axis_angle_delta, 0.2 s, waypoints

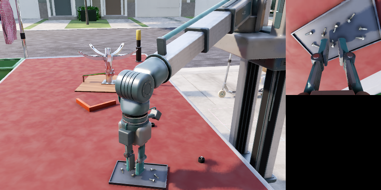R 690 609 31, 1 0 -100, -69 72 0, 17. Base. Camera 783 1169 456, -19 -91 -36, -98 20 0

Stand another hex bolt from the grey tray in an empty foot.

position: 0.0 0.1 -0.2; rotation: -0.22 -0.11 0.97 0.5; gripper: 1.0
base: 0.0 0.0 0.0
